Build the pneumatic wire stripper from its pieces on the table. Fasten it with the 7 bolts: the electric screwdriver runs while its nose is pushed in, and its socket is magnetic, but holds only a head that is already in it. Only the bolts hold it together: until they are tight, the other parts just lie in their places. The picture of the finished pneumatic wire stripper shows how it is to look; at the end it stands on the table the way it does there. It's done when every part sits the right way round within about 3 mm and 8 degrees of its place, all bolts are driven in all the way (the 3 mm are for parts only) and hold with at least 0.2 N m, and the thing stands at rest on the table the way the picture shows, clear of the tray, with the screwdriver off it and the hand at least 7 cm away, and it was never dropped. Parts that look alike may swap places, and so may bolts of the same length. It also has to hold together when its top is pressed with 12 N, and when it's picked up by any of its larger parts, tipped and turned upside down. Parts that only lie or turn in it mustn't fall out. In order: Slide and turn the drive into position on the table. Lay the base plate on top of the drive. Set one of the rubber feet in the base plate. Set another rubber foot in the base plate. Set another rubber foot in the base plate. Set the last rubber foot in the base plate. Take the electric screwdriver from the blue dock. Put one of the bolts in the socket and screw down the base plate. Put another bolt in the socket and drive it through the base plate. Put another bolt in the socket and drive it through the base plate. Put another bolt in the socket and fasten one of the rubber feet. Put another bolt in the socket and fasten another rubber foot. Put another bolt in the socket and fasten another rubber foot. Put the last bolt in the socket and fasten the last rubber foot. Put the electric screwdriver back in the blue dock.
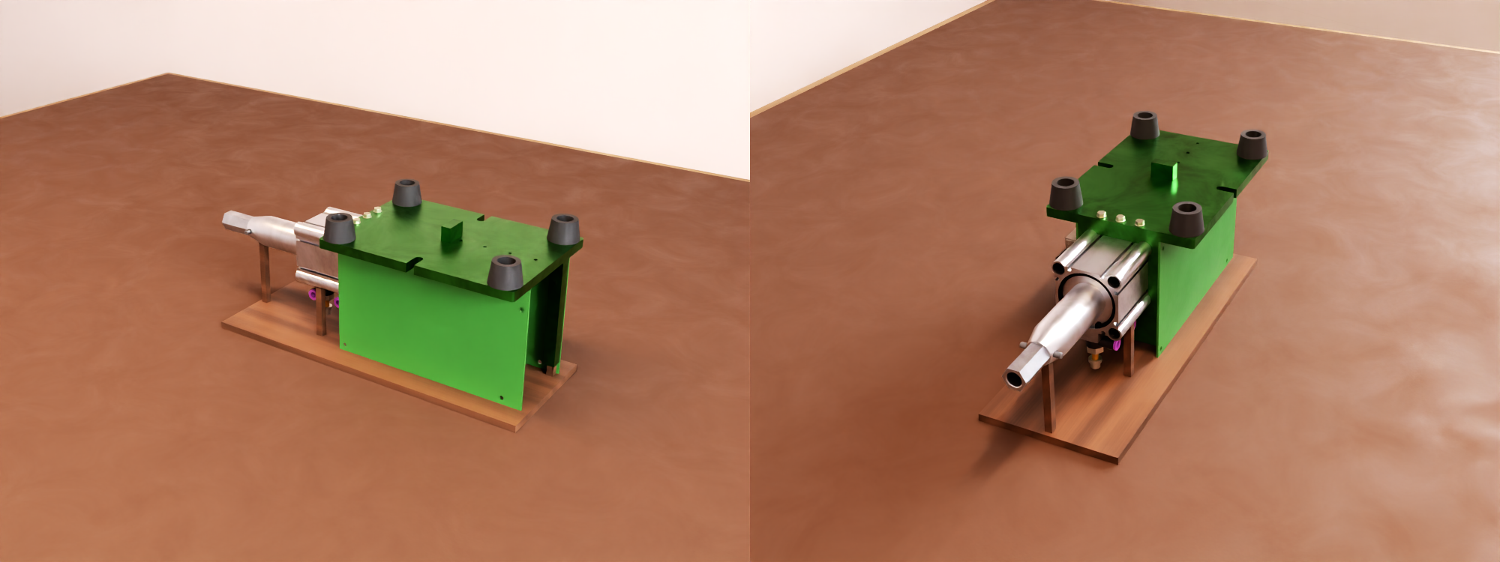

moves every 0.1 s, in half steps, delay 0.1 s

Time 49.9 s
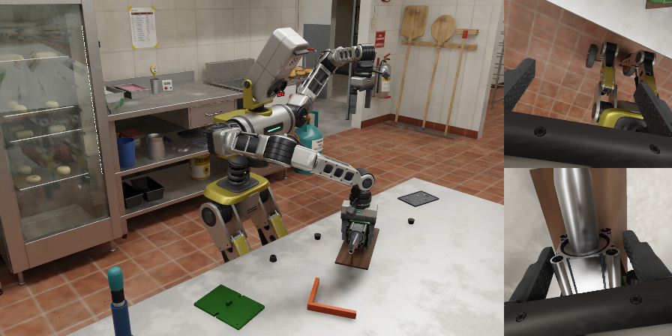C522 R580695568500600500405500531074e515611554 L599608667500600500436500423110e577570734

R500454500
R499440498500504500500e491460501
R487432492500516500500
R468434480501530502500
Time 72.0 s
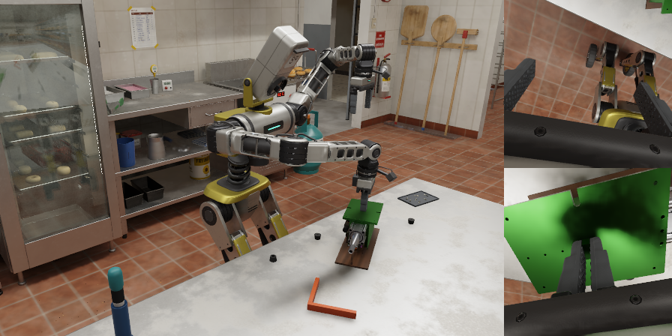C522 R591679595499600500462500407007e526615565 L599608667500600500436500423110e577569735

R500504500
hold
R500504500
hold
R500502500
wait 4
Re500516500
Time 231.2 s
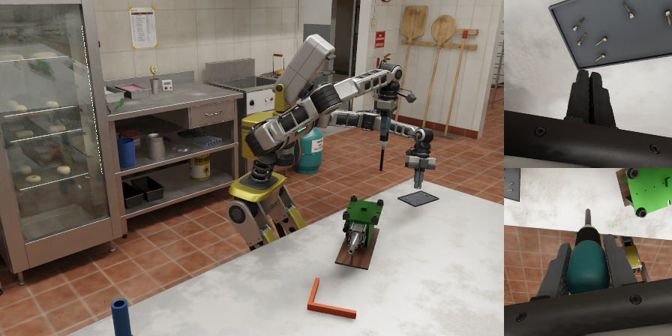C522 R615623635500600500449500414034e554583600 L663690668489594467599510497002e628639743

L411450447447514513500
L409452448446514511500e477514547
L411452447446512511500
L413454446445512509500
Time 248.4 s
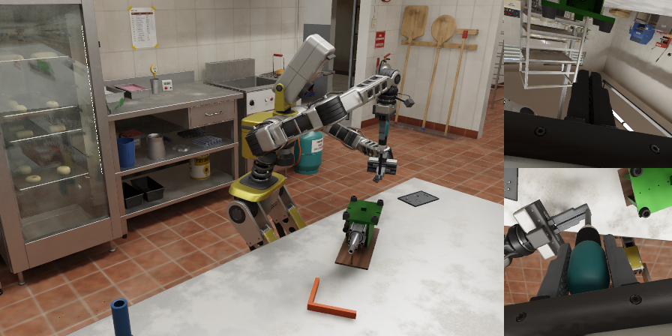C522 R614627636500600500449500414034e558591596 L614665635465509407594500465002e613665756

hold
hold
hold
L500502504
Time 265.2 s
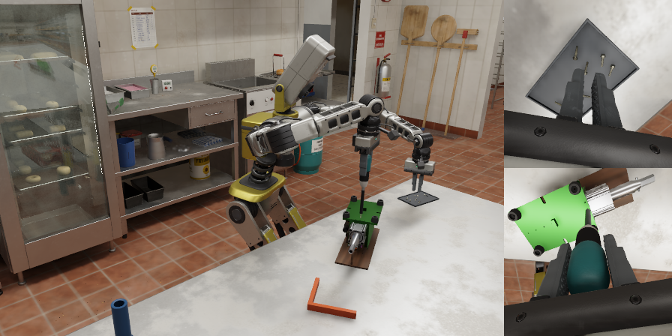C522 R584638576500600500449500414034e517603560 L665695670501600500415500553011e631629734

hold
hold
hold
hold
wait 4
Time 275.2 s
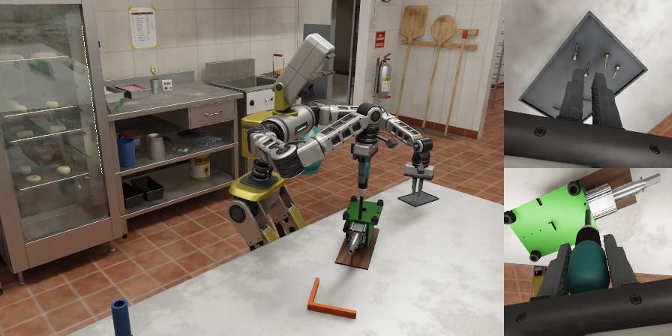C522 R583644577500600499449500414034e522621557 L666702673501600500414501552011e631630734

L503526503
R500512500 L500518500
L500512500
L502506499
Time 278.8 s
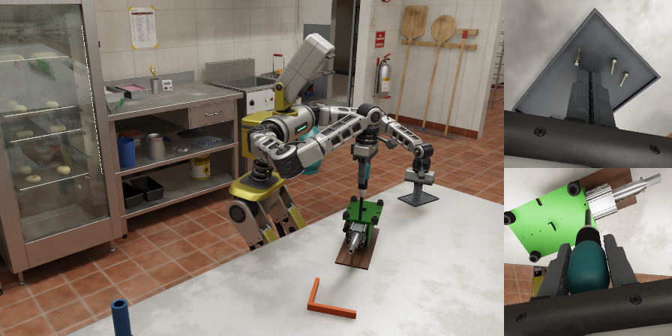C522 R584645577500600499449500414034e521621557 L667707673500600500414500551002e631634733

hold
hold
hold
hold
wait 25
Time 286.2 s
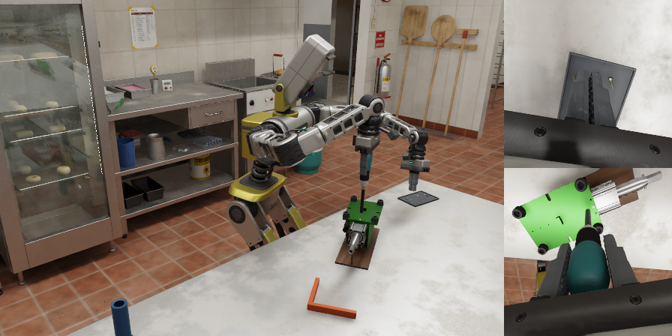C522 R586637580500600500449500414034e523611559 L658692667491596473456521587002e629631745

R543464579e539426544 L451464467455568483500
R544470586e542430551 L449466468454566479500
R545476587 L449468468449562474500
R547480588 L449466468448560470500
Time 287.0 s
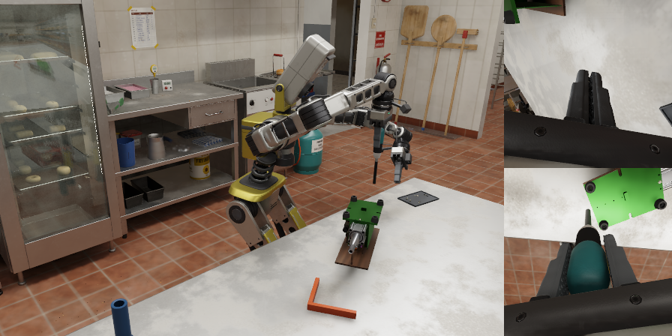C522 R605626616499600500449499414034e544590581 L636677653475566429551572548002e623639759

R540490572 L449470463442542453500
R533492560 L448472462442536451500
R523494542 L450474461441530450500
R513496525 L455476461442526447500
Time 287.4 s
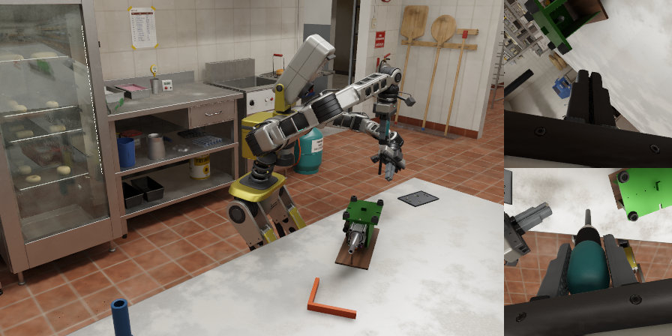C522 R613624631500600500449499414034e555588594 L625671645469542415581558499002e620647760

R507498510 L460480463444522448500
R502498504 L466484467446516452500
L476490476456510460500
L487496486471506473500
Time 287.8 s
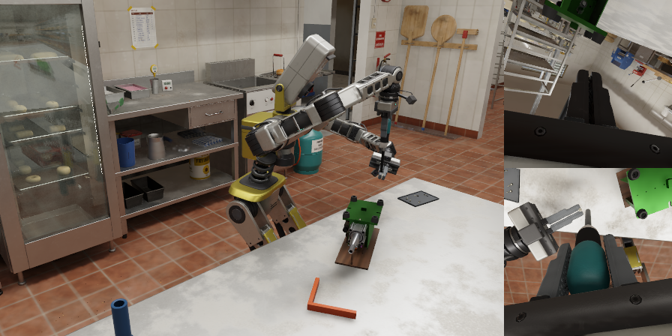C522 R615624635500600500449500414034e556588598 L616666637466517408593518469002e616660757

L492498492485504485500
L497498497
L500498500499500498500
hold
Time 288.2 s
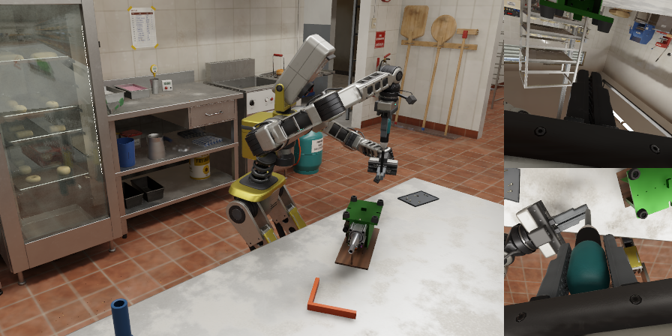C522 R615624635500600500449500414034e556588598 L614666635465508407594500465002e613666755

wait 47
R500500500
R499502503
R497506503
R497506503
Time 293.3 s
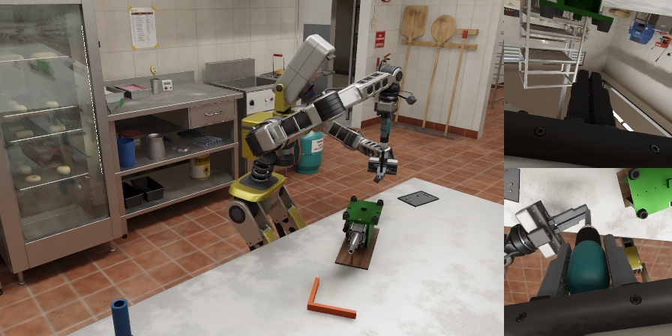C522 R615624635500600500449500414034e557588597 L614665635465508407594500465002e613666755

R498508501
R500510500
R500514500
R500516500
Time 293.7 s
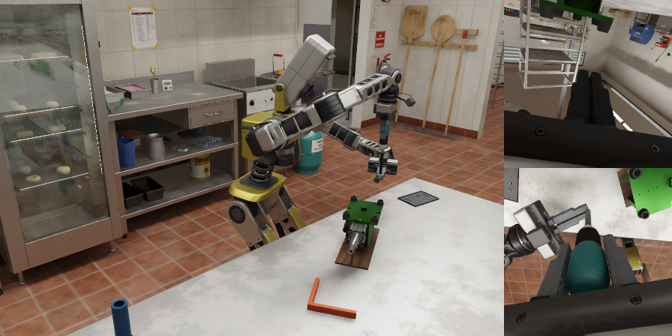C522 R615626635500600500449500414034e557589597 L614666635465509407594500465002e613666755

R500514500
hold
R500508500
hold
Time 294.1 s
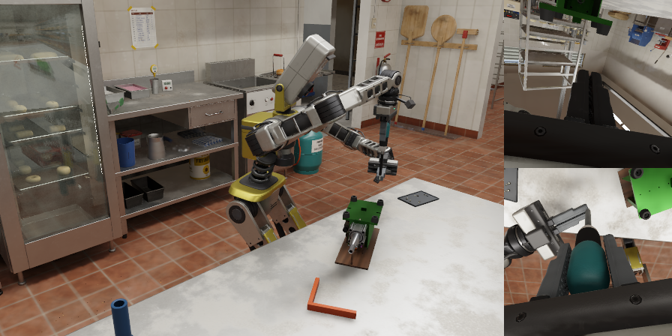C522 R615628635500600500449500414034e557590596 L614666635465510407594500465002e613665755

R501508502 L497494499498500501505
R501504502
R501502502
R501498502 L500496500498500501505
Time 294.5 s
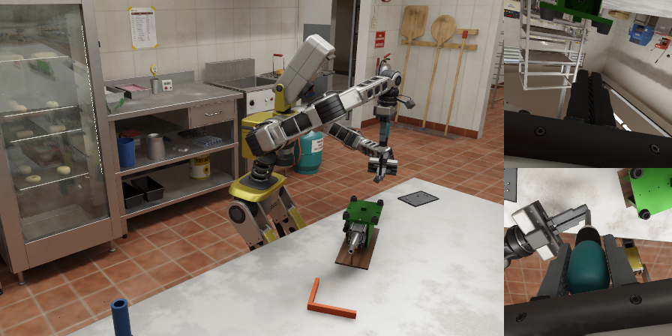C522 R615628636500600499449499414034e557590596 L614666635465509407594500465003e613665755

R501496502
hold
hold
hold
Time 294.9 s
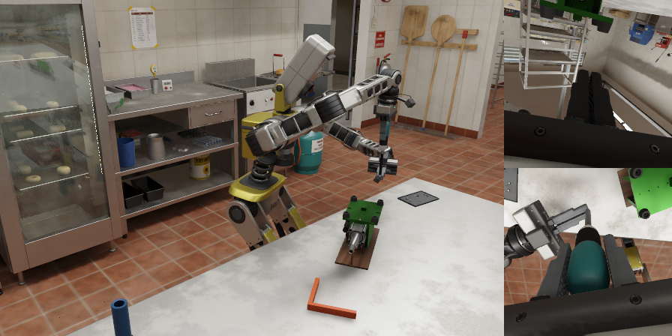C522 R615627636500600499449499414034e557590597 L614666635465509407594500465002e613666755

hold
Re519540489
hold
hold
hold
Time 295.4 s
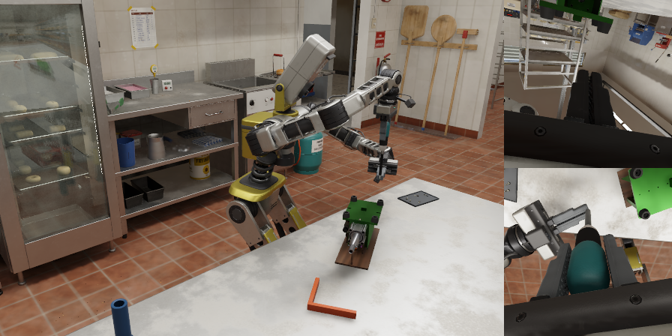C522 R615627636500600499449499414034e559594596 L614666635465509407594500465002e613665755

hold
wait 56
R500498500e496494500
L500498500498500501516
hold
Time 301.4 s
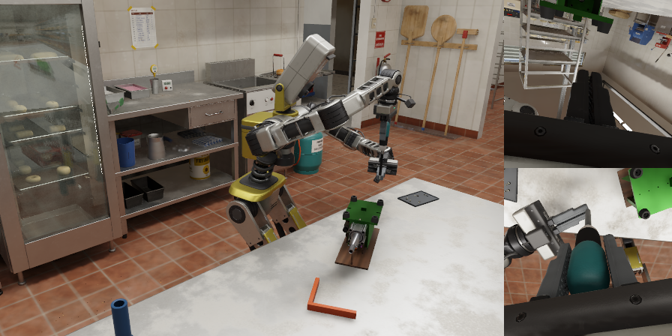C522 R615627636500600499449499414034e559594596 L614666635465509407594500465002e613666755

hold
hold
L501502502
L504500509
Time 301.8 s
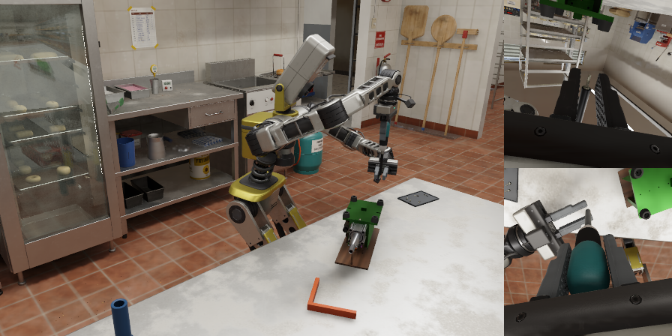C522 R615627636500600500449500414034e559594596 L614665635465508407594501465018e613666755

L510500522502500499500
Re494488501 L517500538507500501500
R498498495 L526502554515498504500
R492498482500502500500e481484487 L537504565528496509500
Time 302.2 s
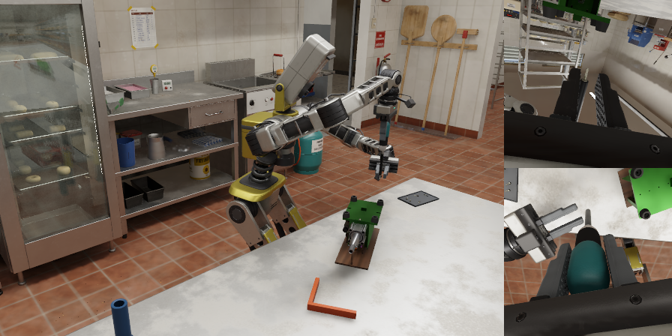C522 R615627636500600500449500414034e559593596 L617665641465511407594503465018e612664759

R485500465500504500500 L549512566542492516500
R477500447500506500500 L559522566557486521500
R470502437500508500500 L568530564566482521496
R467504429500508500500 L575532561571478521500
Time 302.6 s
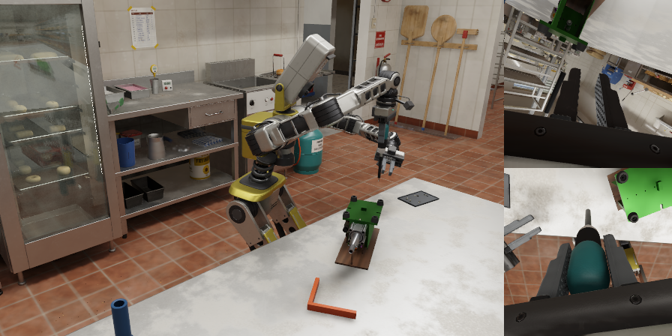C522 R611628627500600500446500416034e554591590 L628669655469538413594524477015e613650768

R466506428500508500500 L578536558570472520496
R466508428501508502500 L579538555568466516500
R465508426501508502500e452508455 L578542553567462512500
R467508425500508500500 L577544551565460509500
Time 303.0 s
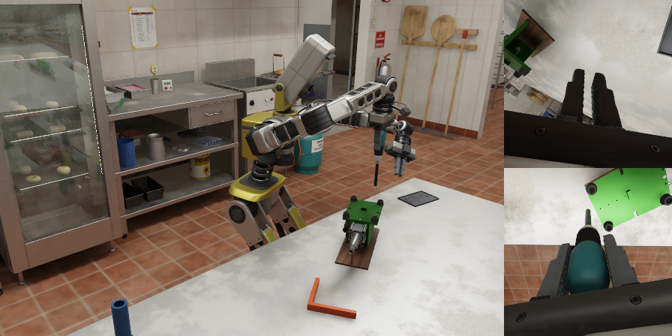C522 R604629612500600500441500419034e545594578 L645677668478574436590540515010e618642765

R468506427500508500500 L577546551565456504500
R468508427498508501500 L574550548564454501500
R468508427498508501500 L568552545559454496503
R469510429500508500500 L554548538553458492500
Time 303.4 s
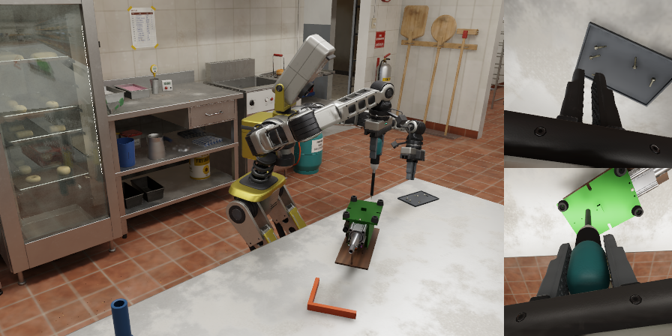C522 R597631595500600500436500423034e534597569 L661687679491595471577525559010e624639755

R468510433500510500500 L539540529542464490496
R471512439500508500500 L521530517529474492500
R476514445500508500500e464510483 L508520509517484495500
R481516456500508500500 L503510501508494499500
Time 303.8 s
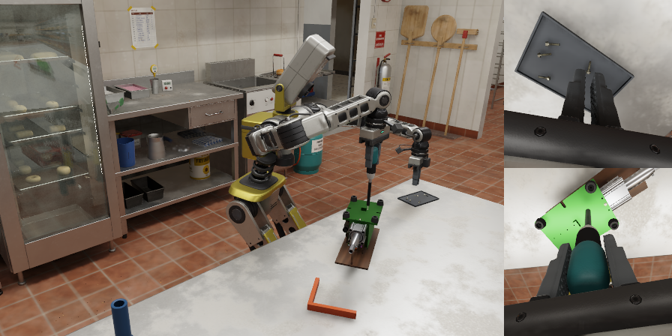C522 R590634581500600500431500427034e525601563 L668694685500600497561502579008e628638746

R486514469500506500500
R491512480500504500500
R497506488
R500502496
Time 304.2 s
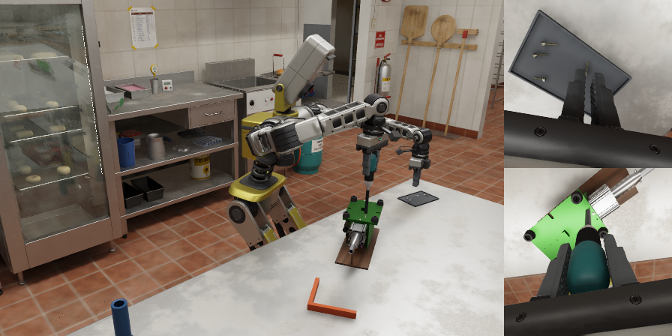C522 R587638575500600500428500430034e520603561 L669695685500600500560500580008e628639745

L498500501
hold
hold
hold
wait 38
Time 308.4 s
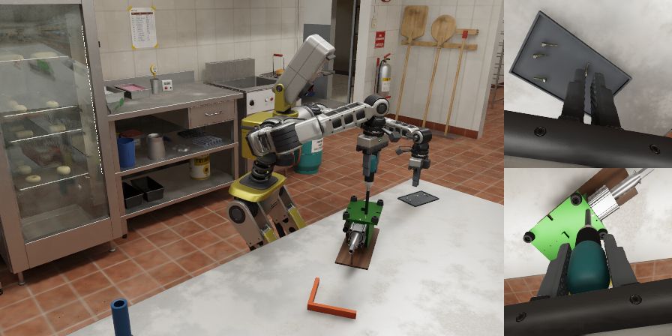C522 R588638575500600500428500430034e520603561 L668695685500600499560500580008e628639745

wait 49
R498500501
R496504502
R496506502
R496508502
R496508502
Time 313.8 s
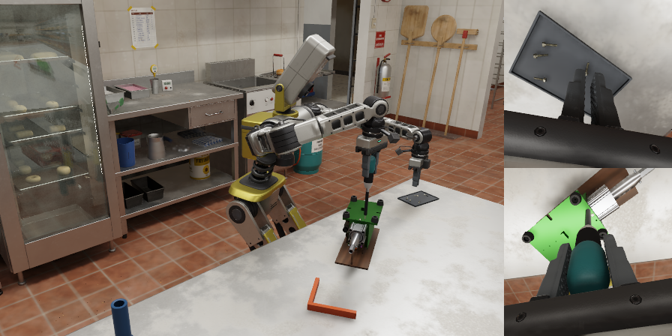C522 R587639575500600500428500430034e519604561 L668695685500600499560500580008e628639745

hold
R500502500
R501502502
R501502502
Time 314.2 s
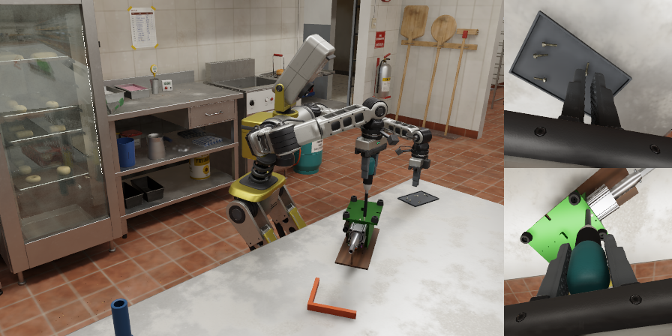C522 R587640575500600500428500430034e519604560 L668695685500600499560500580008e628639745

R500502500
R500502500
R500502500
R500502500
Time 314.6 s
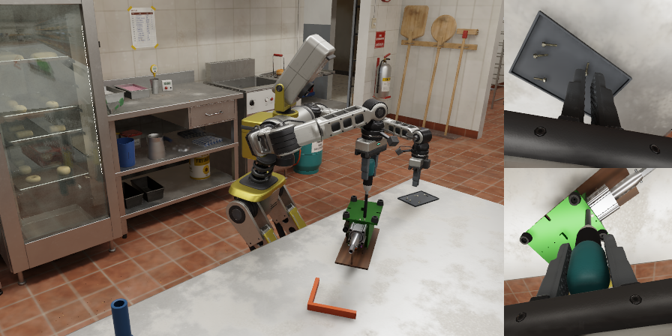C522 R587641575500600500428500430034e519605560 L668695685500600499560500580008e628639745

R500502500
R500502500
R500502500
R500502500
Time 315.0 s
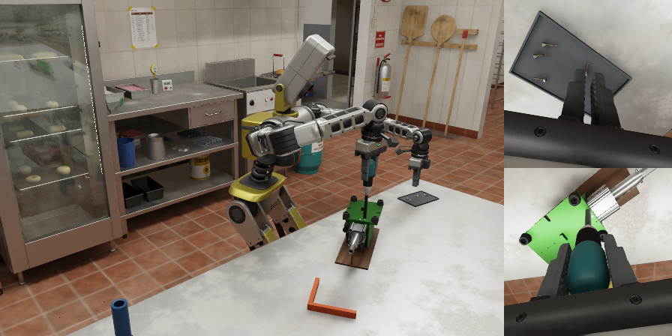C522 R587642575500600500428500430034e519605560 L668695685500600499560500580008e628639745

R498502501
R498502501
R500502500
R500502500
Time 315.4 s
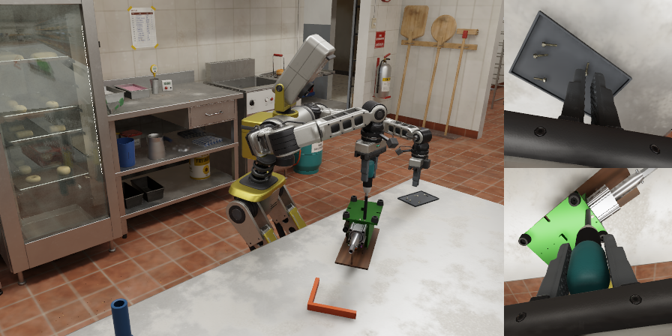C522 R587643575500600500428500430034e518605560 L668695685500600499560500580008e628639745

hold
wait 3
Re526572489
hold
hold
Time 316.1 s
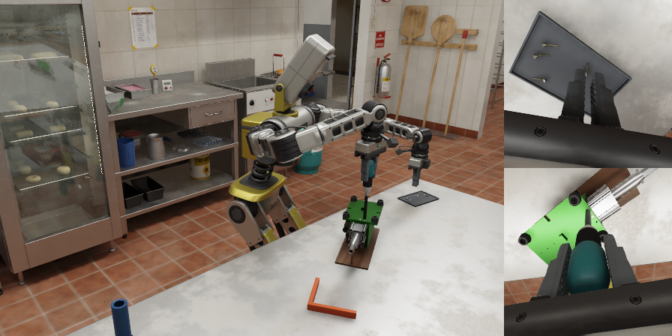C522 R587643575500600499429500430034e520610559 L668695685500600499560500580008e628639745

hold
hold
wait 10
R500506500
R500508500
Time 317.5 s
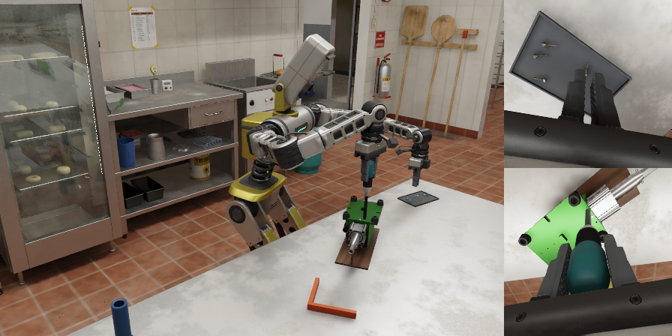C522 R587643575501600500428500430034e522614558 L668695685500600499560500580008e628639745

R500508500
R500508500
R500510500
hold
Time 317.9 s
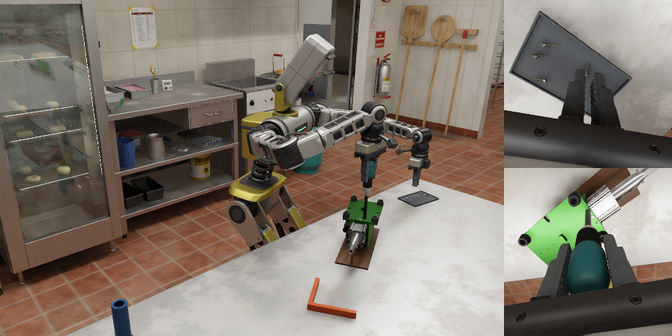C522 R587643575501600500428500430034e521615558 L668695685500600499560500580008e628639745

hold
R500510500
R500510500501500502500
hold
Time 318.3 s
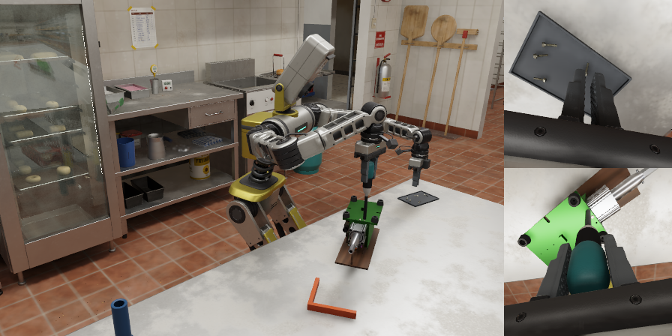C522 R587644575501600500428500430034e521615558 L668695685500600499560500580008e628639745

R500510500
hold
R500510500
hold
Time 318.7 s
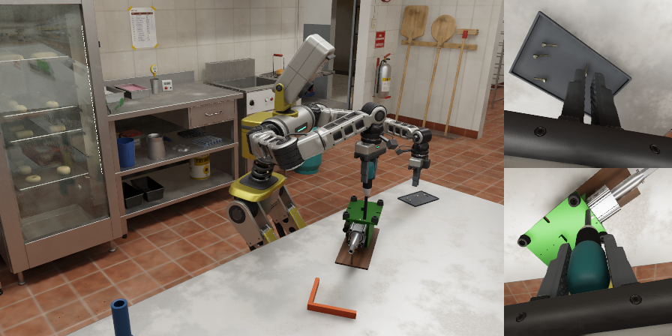C522 R587644575501600500428500430034e521615558 L668695685500600499560500580008e628639745

R500512500
hold
hold
hold
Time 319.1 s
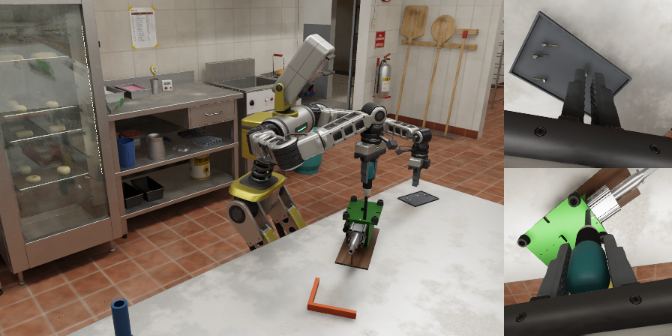C522 R587644575501600500428500430034e521615558 L668695685500600499560500580008e628639745

hold
hold
hold
hold
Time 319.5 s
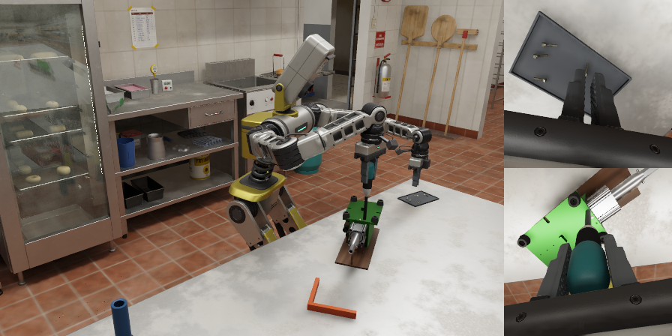C522 R587644575501600500428500430034e521615558 L668695685500600499560500580008e628639745

Re517542499
hold
L502506499
R500510500 L502516499500498500500
